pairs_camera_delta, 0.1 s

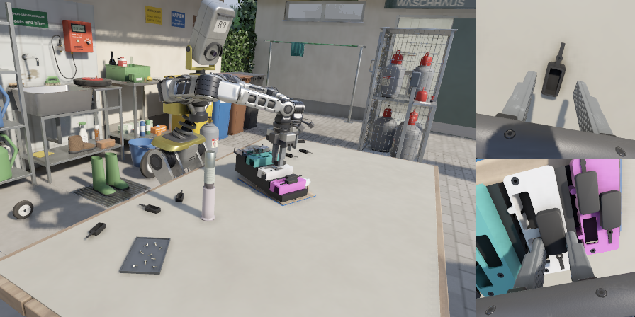R 153 10 1258, -8 95 31, 58 30 -76, 25. L 282 -59 1701, -7 94 33, -60 22 -77, 45. Base. Camera 526, 7 -94 -32

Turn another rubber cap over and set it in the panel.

R: position x=-2 y=+4 z=+0 rotation rx=+1.2 ry=-0.7 rz=+2.2 grip=-25 | L: position x=-4 y=+2 z=+4 | base forward=+0 left=+0 turn_left=+0.0
